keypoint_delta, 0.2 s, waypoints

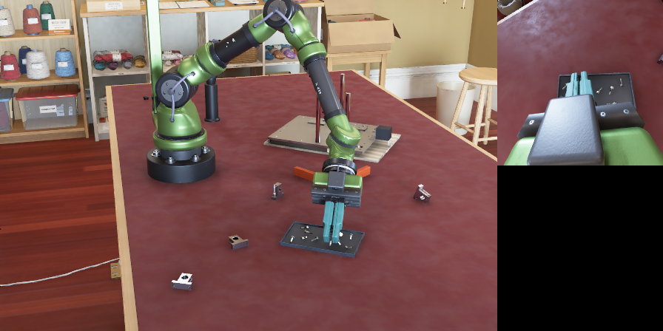R 151 588 1115, -19 62 -76, -97 -1 23, 6. Camera 617, 0 37 93, 100 1 0

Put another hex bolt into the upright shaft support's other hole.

R501481508496505506504502502
